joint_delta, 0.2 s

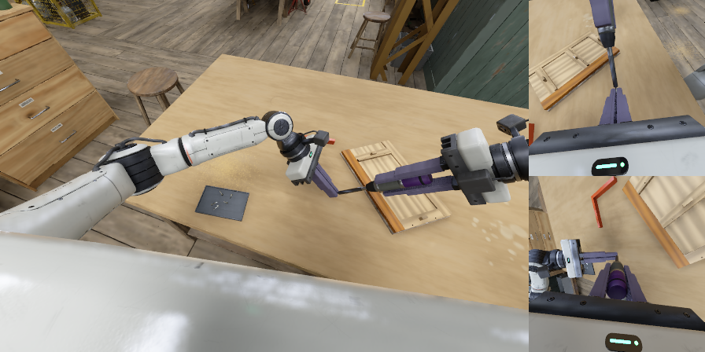R joints 87 83 -94 120 -67 56 52, 398 -235 173, 16 59 -79, -37 -71 -60, 29. L joints 57 12 -73 78 90 -61 128, 424 -146 69, -18 -68 -71, -97 26 0, 2. Torso joints 352. Base. Camera 140 10 548, 54 8 -84, 14 -99 0

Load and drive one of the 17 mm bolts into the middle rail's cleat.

R497500502503497495665471 L501499501500502500500498 B500500500
